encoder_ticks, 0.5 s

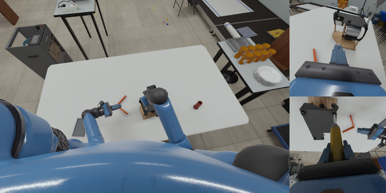R joints -36 0 127 2 -99 -3, 413 33 335, 37 30 -88, -63 78 0, 36. L joints 39 -4 75 69 -89 68, 423 228 152, 51 -78 -36, -84 -54 -4, 2. Torso joints 831. Base. Camera 93 5 977, 46 4 -89, 9 -100 0
1640,2044,3494,2067,925,2017,36,2491,1998,2907,2830,1038,2818,2,831,0,0,2048

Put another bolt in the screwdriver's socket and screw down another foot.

1642,2040,3487,2070,935,2017,27,2466,1998,2888,2886,1060,2840,0,830,0,0,2048
